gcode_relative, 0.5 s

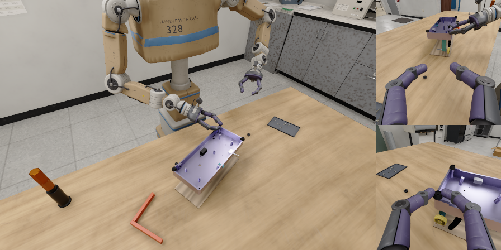R 440 -35 153, 73 62 -31, 65 -76 0, 10, tips 0 -14 147, 0 12 147. L 338 222 191, 55 -78 -31, -82 -57 0, 39, tips 0 28 146, 0 -28 147. Base. Camera 911 -445 717, -65 35 -68, 49 87 -2

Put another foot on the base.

T1 G91 G1 X-0.3 Y0.3 Z-1.3 A0.0 B0.0 C0.0 S16.4
T1 M100 (thumb) 0.0 -6.3 1.0
T1 M100 (index) 0.0 8.1 1.1
